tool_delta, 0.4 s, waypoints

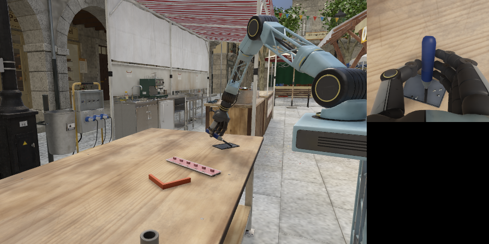R 207 346 1609, -28 92 27, 68 0 73, 25, tips 0 -26 175, 30 23 178, 0 23 177, -30 23 177. Base. Camera 1177, 0 16 99, 100 0 0

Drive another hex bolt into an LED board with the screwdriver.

R497500501500501500485t500523491i500486495m500487495r500487496 B500500500
